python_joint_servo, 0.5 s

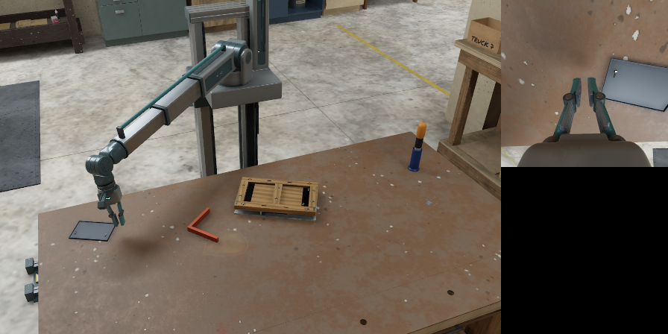R joints 47 84 216 216 13 -81 146, 699 -625 60, 20 11 -97, -24 -96 -15, 12. Torso joints 640. Base. Camera 2134 -567 1209, -79 25 -56, 31 95 -2
arm.servo_j([0.824, 1.470, 0.216, 0.216, 0.228, -1.418, 2.545])
arm.gripper.move(0.012)
torso.move(0.640)
base.move(0.000, 0.000, 0.000)

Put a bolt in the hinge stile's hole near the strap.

arm.servo_j([0.836, 1.458, 0.254, 0.254, 0.107, -1.523, 2.635])
